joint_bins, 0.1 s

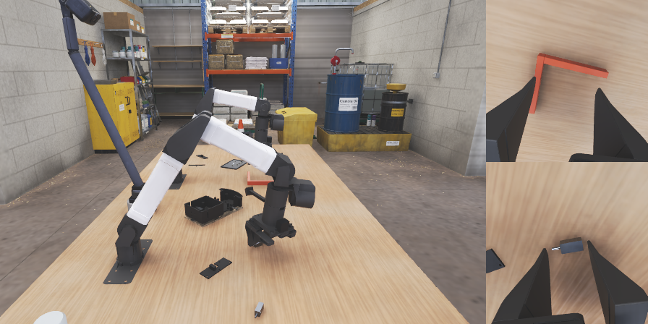R joints 2 33 86 68 86 55, 409 -243 22, -13 6 -99, 80 60 -7, 50. L joints 1 29 72 83 90 3, 399 292 105, -8 0 -100, -3 100 1, 75. Camera 368 -1014 498, 0 96 -30, 100 -1 -1

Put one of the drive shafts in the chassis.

128 129 128 128 128 128 170 128 128 128 128 128 128 255
